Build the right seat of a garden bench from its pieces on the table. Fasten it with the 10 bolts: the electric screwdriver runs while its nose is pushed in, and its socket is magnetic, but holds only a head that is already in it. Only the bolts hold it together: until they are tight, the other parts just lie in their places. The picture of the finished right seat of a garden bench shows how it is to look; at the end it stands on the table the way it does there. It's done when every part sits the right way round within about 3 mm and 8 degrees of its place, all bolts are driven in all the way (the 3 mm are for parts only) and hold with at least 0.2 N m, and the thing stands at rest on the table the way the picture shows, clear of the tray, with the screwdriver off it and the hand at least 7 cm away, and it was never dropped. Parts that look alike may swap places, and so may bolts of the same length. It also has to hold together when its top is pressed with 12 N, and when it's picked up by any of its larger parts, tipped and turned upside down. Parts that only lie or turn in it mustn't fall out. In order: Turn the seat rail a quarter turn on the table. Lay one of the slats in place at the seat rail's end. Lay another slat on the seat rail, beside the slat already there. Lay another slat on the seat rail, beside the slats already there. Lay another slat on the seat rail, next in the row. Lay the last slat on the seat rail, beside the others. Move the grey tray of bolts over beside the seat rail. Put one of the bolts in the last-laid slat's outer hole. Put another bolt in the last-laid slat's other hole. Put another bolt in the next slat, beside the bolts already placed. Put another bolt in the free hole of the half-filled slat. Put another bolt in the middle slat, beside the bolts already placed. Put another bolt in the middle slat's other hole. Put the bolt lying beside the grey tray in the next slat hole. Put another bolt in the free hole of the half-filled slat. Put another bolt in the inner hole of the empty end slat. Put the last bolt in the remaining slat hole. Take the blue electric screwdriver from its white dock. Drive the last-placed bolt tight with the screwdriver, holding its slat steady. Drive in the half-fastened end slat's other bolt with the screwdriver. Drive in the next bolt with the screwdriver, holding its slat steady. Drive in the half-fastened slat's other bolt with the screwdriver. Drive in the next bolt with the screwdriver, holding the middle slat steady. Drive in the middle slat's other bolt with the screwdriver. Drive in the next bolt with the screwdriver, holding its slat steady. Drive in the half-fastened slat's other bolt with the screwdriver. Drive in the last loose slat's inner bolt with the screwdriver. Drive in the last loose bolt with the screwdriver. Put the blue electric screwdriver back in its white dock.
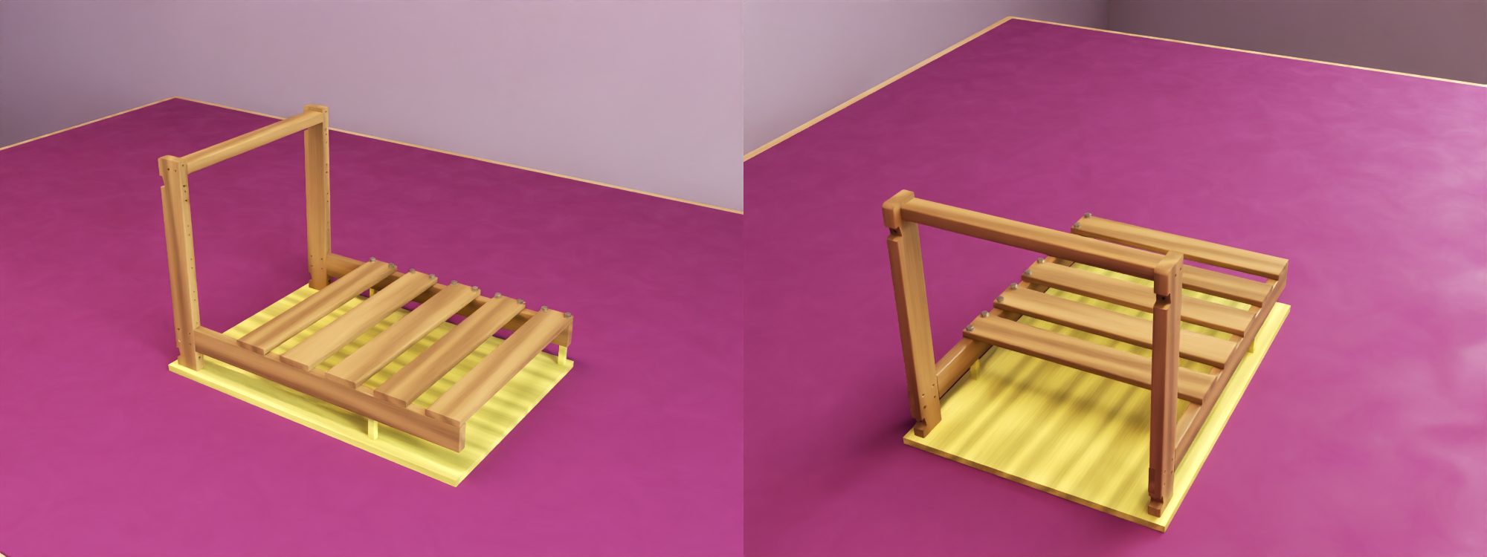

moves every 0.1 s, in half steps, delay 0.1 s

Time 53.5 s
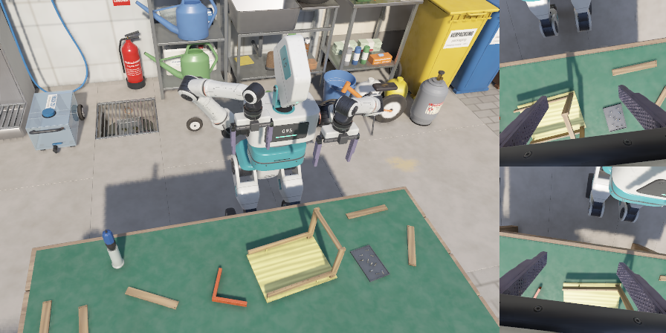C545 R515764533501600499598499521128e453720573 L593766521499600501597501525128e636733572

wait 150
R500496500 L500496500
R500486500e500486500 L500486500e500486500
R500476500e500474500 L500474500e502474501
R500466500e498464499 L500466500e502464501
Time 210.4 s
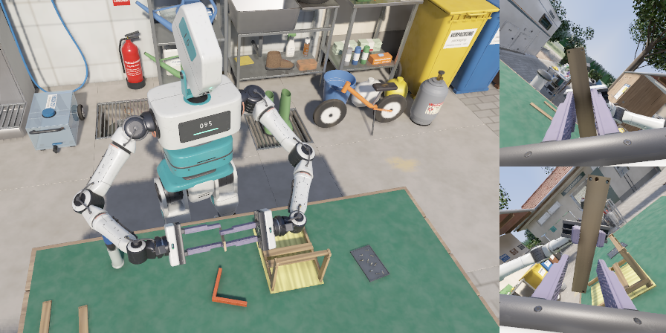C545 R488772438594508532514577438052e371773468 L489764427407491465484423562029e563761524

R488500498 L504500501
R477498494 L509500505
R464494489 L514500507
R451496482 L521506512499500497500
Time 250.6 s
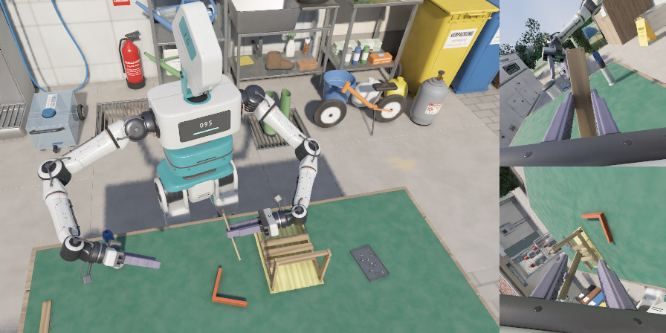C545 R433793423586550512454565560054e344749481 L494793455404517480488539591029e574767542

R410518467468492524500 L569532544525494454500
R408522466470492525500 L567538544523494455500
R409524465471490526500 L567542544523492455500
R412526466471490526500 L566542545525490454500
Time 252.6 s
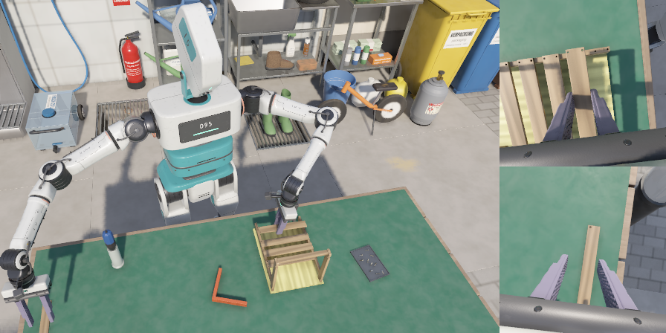C545 R339833389509595470403502477054e345751480 L545836489486599497477500597029e587737551

R498502499
hold
hold
hold
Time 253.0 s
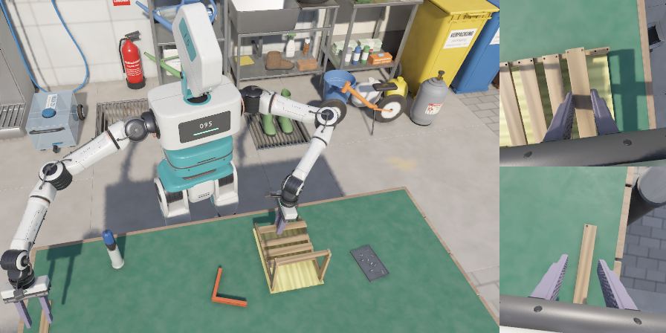C545 R338834389508595469403500477054e345751480 L545836489486599497477500597029e587737551

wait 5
R500504500 L500504500
hold
L500502500
hold
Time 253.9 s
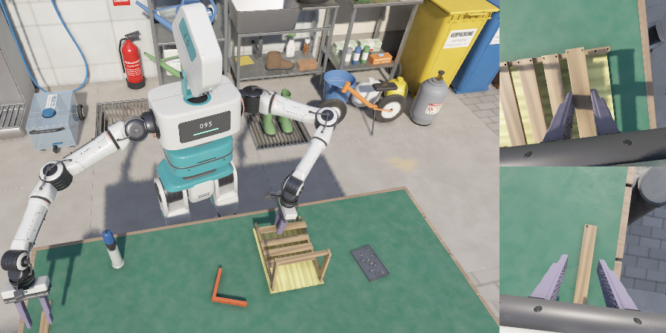C545 R338834389508595469403500477054e345752480 L545836489486599497477500597029e587737551

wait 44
L500500500500500500506
L500502500501500498500
L503506499
L503510499
L501512498501500498500
L500512500
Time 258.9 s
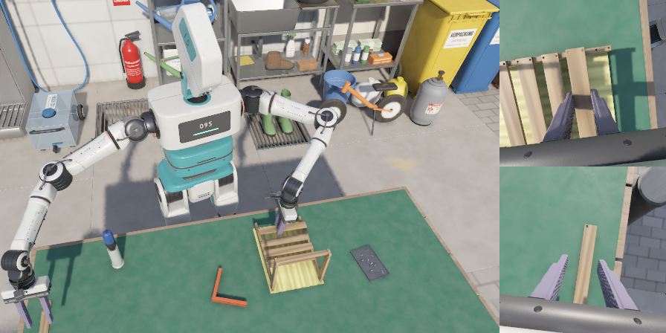C545 R338834389508595469403500477054e345752480 L546838489487599497477500597029e587738550

L500512500499500497500
L500510500
L499508502
L500508500
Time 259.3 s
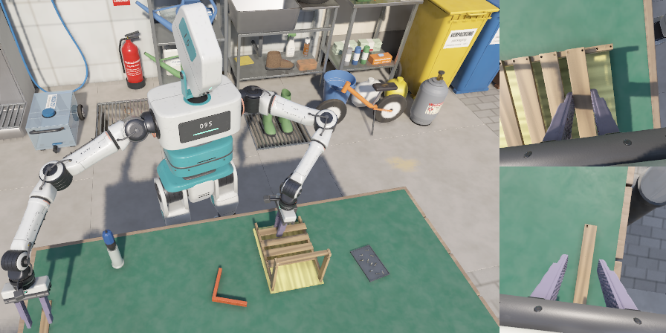C545 R338834389508595469403500477054e345752480 L546840489489599497477500597030e586739549

L500506500
L500506500
L500506500
L500506500
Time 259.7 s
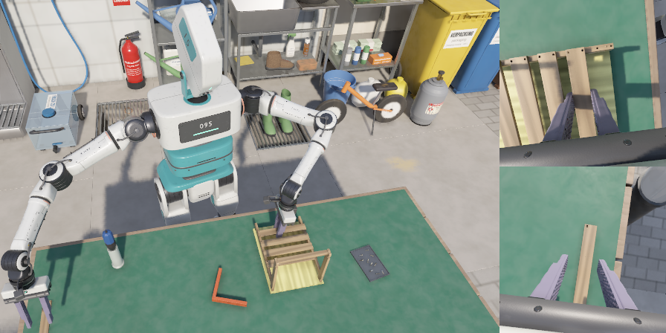C545 R338834389508595469403500477054e345752480 L546842489489599497477500597030e586740549

L500506500
L502506501
L500500500
hold
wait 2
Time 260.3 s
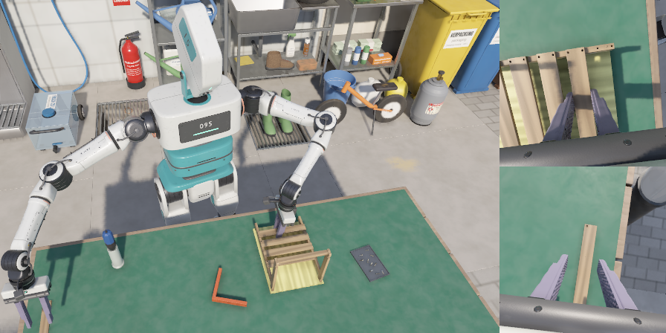C545 R338834389508595469403500477054e345752480 L546842489489599497477500597030e586740548

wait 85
L502500501500500500515
R499508497498500499500 L502500501500500500505
R498516495496500499500
R496532492492500497500
R494546487490502498500
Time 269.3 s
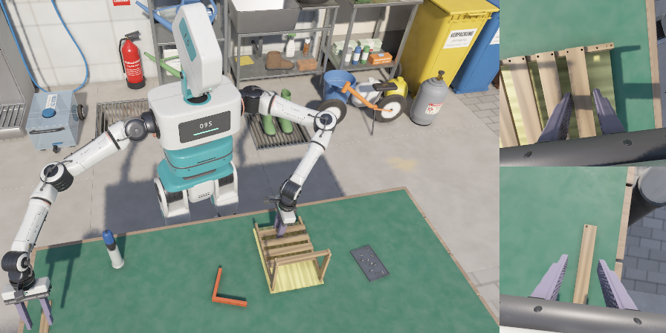C545 R338837388509594467403501477054e346753480 L546842489489599497477500597035e586740549

R492550486490502498500
R493544489492500499500
R496532492494500500500 L500496500
R499522496 L501490498
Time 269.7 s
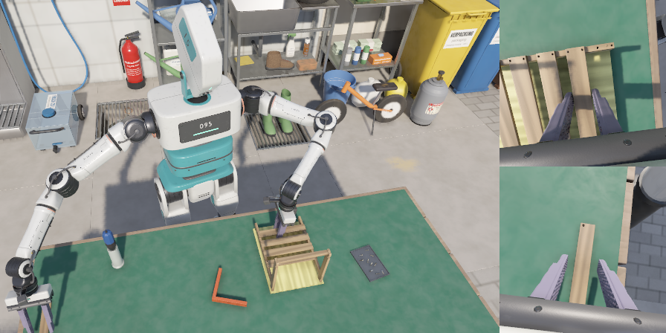C545 R337847385510592461403501477054e349759479 L546842489489599497477500597035e586740549

R501514498 L500480500
R500508500500500500460 L499472502500500500522
R500504500500500500460 L494462498499500502500
R500502500500500500460 L487456495499502504500
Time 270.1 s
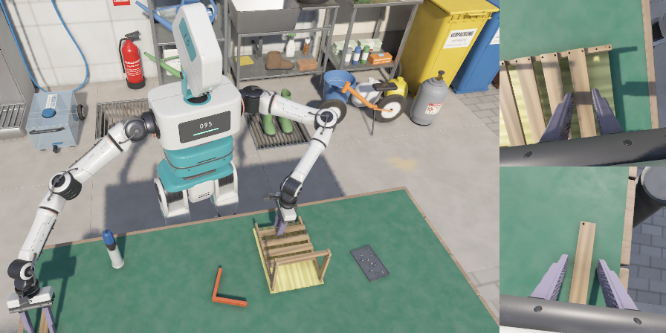C545 R337850385510591460403500477054e351762478 L546837489489599497477501597035e587738550

R500500500 L476454489495504509500
L468454482491506512500
R500500500500500500465 L461456479490510516500
L457456478489510517500
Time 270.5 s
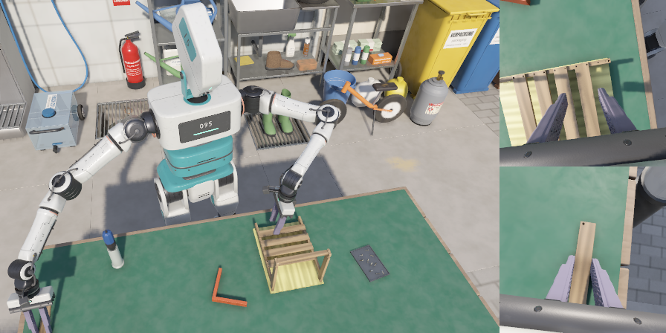C545 R337850385510591460403500477029e351762478 L540827486481598492481504598057e587735552

L457456478488510517500
L455456477487510519500
R500494500 L454458479487510519500
R500486500 L456458480486508516500e502494505
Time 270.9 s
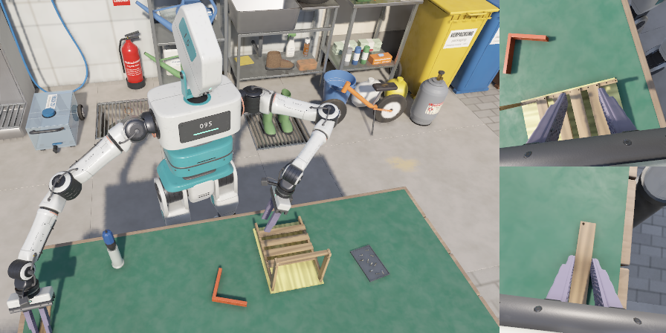C545 R337850385510591460403500477029e351762478 L530817481467593485488512599057e588734554

R501474503501500498500 L457458478486508516500
R506462506501500496500 L458458476485510518500
R523456513503502491500 L460460477485508518500
R543452518506504483500 L459460479483508517500
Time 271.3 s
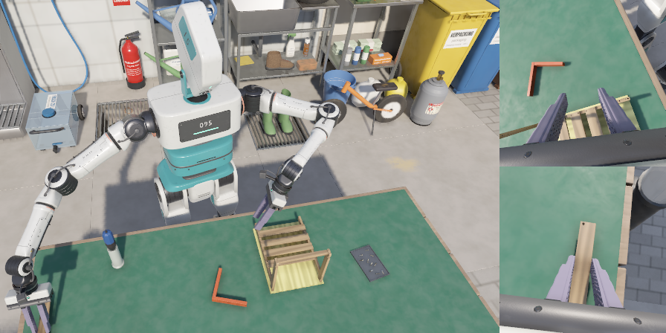C545 R338843386511591461403502478029e348758479 L520807476455586478492521597057e588734554

R565454526510504474500 L458462481484508515500
R586458533512504466500 L459464479484508515500
R595462537516504463500 L457466478484508515500
R596464539516506461500 L457468478484508515500
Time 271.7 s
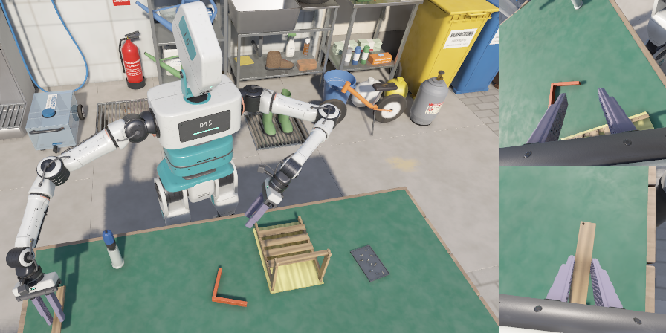C545 R354834392529590467405524482029e343750484 L511799471443577470495533594057e588736554

R599464538518506462500 L457468478483508517500
R600464536520504463500 L457468478483506517500e498510493
R602460535521504461500 L457472478482506515500
R601456537523504461500 L454476479482506515500
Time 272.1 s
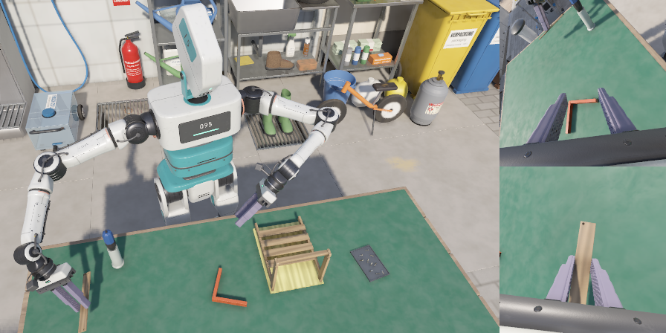C545 R376826401552582477415552492029e340746486 L501792466433565464496544590057e588739553

R596454539524502464500 L454478479482506515500
R593458538523502466500 L456482480482506515500
R593458536525502467500 L457482478482504515500
R598456536527500467500 L459482479480504514500
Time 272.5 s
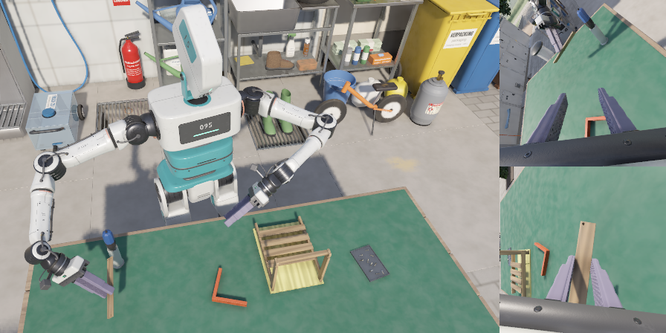C545 R397816409572569489431573506029e340746486 L491787461425552460494556583057e586744549

R598458536527498467500 L459482479480504514500
R593460538527498467500 L459484479480504514500
R590460539528498470500 L459486479482504515500
R590458539530496470500 L461486477482502515500
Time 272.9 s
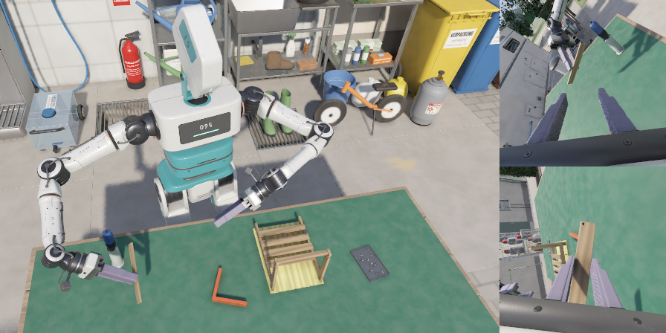C545 R419807417587550503451584522029e342752484 L481783456419537456490567574057e583752546

R588458538530494470500 L462488476480502514500
R589460537530494470500 L461488477480502514500
R590458539529494472500e528534487 L466490481483500513500
R591456544530492475500 L471490487486500510500
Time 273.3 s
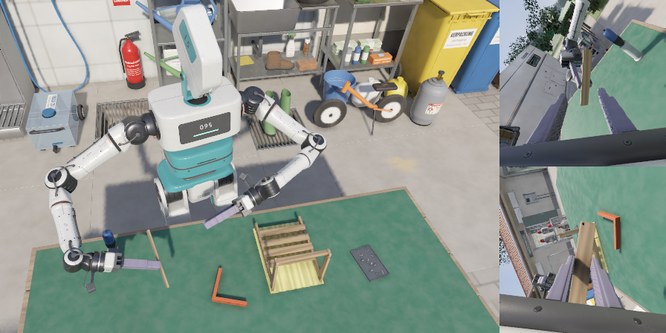C545 R439797426595527516469586541029e347760482 L473780451415522453484575564057e578763543

R584460539527492478500 L479494492489500507500
R572466530522492480500 L485496495492500505500
R551474518516494485500 L493496495
R531486514512496491500
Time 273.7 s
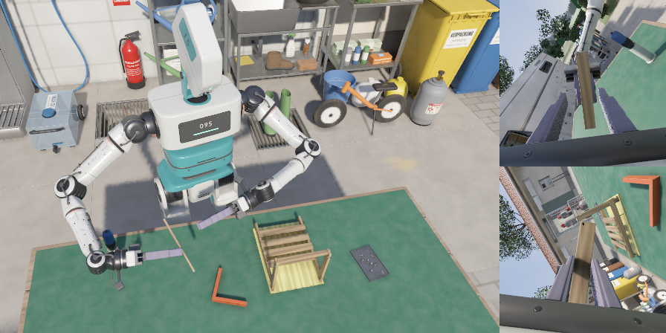C545 R456788434596507525479581555029e353768479 L468779449414514452480579558057e573770542

R514494507506498496500 L500500500
hold
hold
hold
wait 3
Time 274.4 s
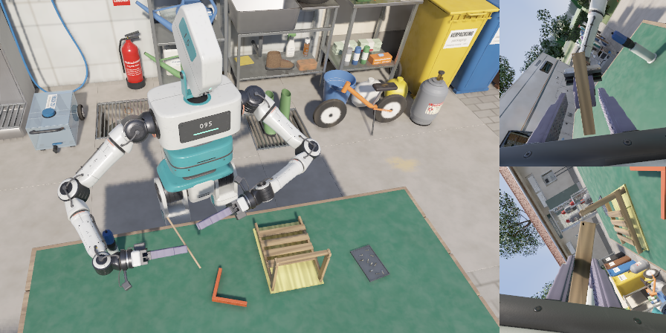C545 R459787435596504527481579558029e356770478 L468779449414514451480579558057e573771542

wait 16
L492502497
L483502494
L473502486
L464502481
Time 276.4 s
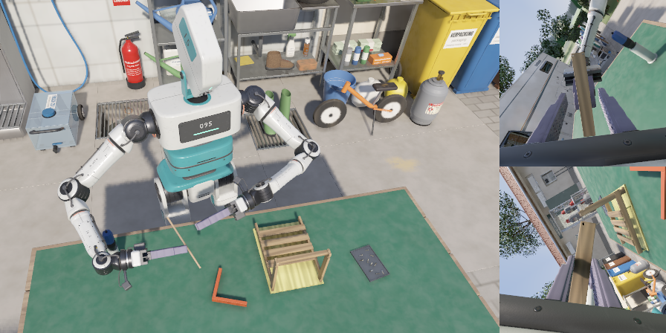C545 R459787435596504527481579558029e356770478 L467779448414514451480579558057e572771541

L458506476
L454508475
L459508479
L469506485
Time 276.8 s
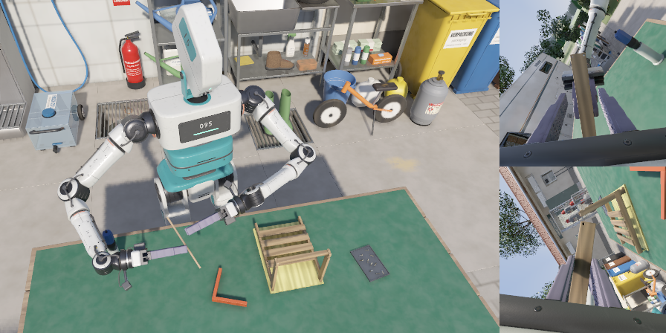C545 R459787435596504527481579558029e356770478 L457780443414514452480579558057e566771533

L479504488
L484502490
L489500494
L494502498
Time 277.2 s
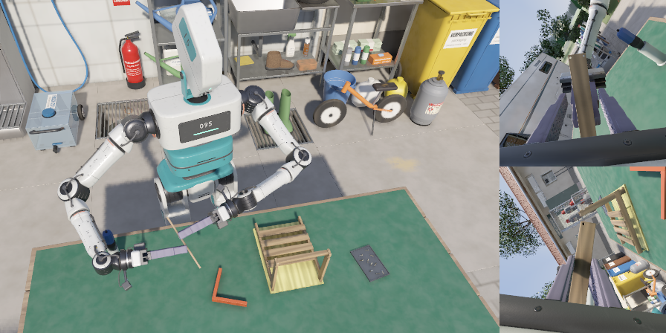C545 R459787435596504527481579558029e356770478 L452781440414514452480579558057e562771529

hold
hold
L500500500500500500460
L500500500500500500460
L500500500500500500460
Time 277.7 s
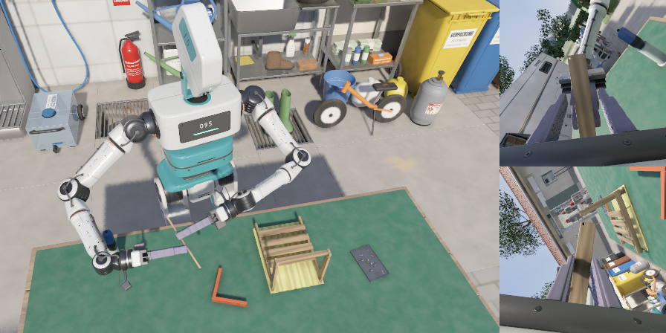C545 R459787435596504527481579558029e356770478 L451781440414514451480579558057e561771528

L500500500500500500460
L500500500500502500470
hold
L499500502500500500500
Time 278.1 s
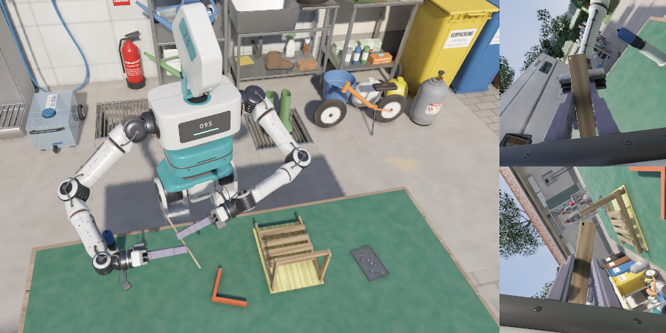C545 R459787435596504527481579558029e356770478 L451781440414514452480579558029e561771528

hold
hold
L500500500
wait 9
R500500500500500500523
hold
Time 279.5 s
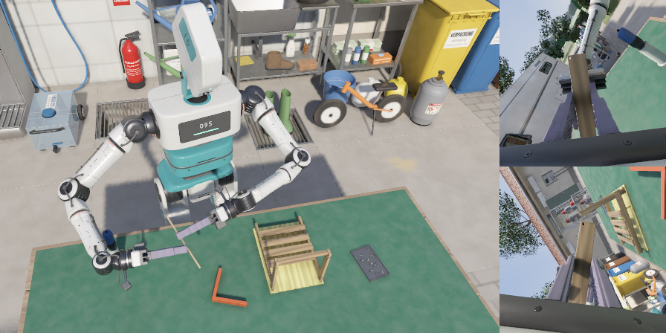C545 R459787435596504527481579558029e356770478 L451781440414514452480579558029e561771528

hold
hold
hold
hold
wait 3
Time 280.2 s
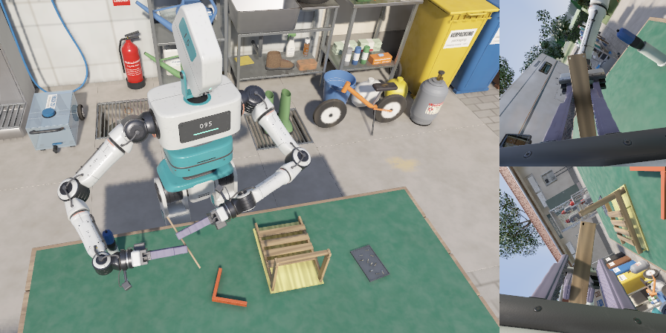C545 R459787435596504527481579558052e356770478 L451781440413514452481579558029e561771528

R494500498 L502500501
R487500495 L506498502
R471500492 L511498506
R457500489 L516498508
R444498484501500503500 L526504516503500497500
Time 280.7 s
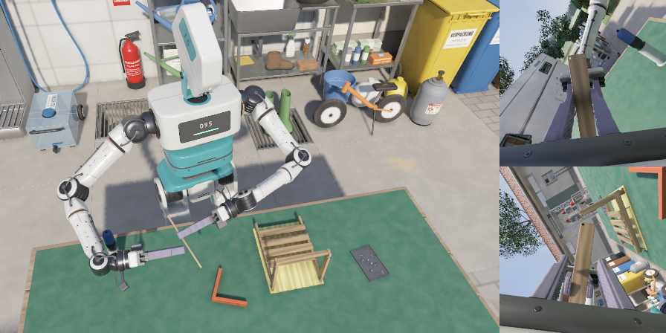C545 R456787434596504527481579558052e355770479 L452781440414514452480579558029e562771529

R435494481504502508500 L536510524508500495500e537468516
R432486477505504517500 L549520530514498490500
R429480474508508526500 L560530539523498485500
R426476469512512536500 L569538544528498481500
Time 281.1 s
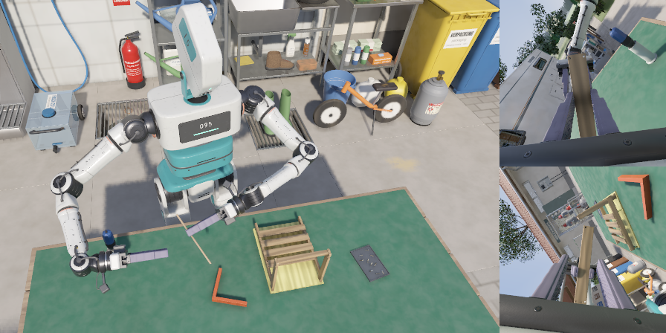C545 R442786429596510525477576560052e350763480 L460783445415521452483576562029e570764533

R428474465516516544500 L572544548531496479500
R434480465514516543500 L573546550532494477500
R441488470510514536500 L577544551534494476500
R457494478508512526500 L577544551535494474500
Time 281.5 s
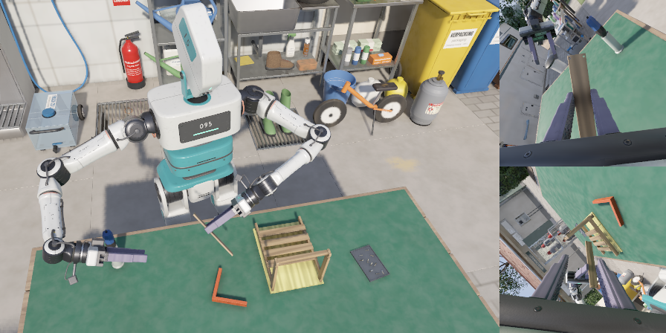C545 R426780422592537517463560571052e343748481 L476793456422543456491562578029e581747540

R473498486506508517500 L576546555533492474500
R488500491504504508500 L578546556530490475500
L579544557530490475500e513454528
R500502500 L581542557531488473500
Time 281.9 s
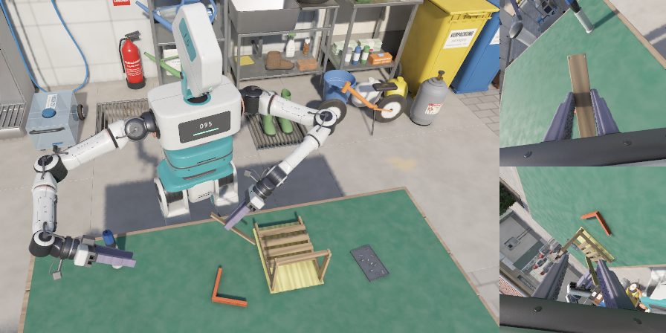C545 R419779418587548513460551576052e343745482 L494803468435567465495543590029e585735547

L582542555529486472500
L582546555529486472500
L584546556529486472500
L586546557528486470500e500476511
